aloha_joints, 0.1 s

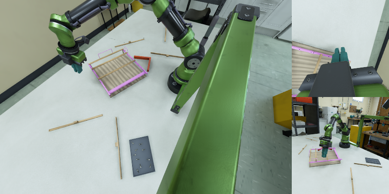R joints -13 43 29 71 -43 61 -75, 513 292 139, 28 15 -95, 93 21 31, 6. Camera 12 444 528, 23 -41 -88, -87 -49 0
[-0.220, 0.758, 0.513, 1.247, -0.746, 1.064, -1.315, 0.07]

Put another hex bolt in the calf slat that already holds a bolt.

[-0.190, 0.790, 0.468, 1.173, -0.784, 1.149, -1.419, 0.04]
